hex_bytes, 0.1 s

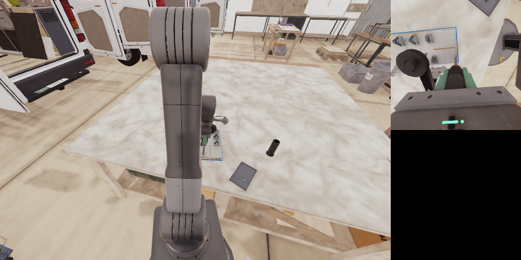R 49 573 536, -1 100 1, -5 1 -100, 32. Base. Camera 736, 0 68 73, 100 0 0

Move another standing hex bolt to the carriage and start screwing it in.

7F67ED7FA800800800FFF800800800
